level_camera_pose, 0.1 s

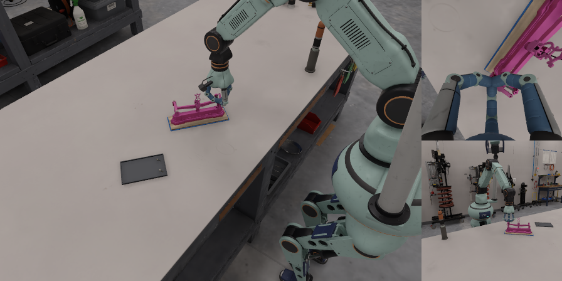R 33 754 904, 3 100 -5, -31 6 95, 0, tips 0 -6 132, 5 3 131, -5 2 131. Base. Camera 836, 0 73 69, 100 1 0
R508688476503600495469506595000t500500500i500500500m500500500 B500500500

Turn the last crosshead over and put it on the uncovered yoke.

R508689476t500502499i497498498m503499498
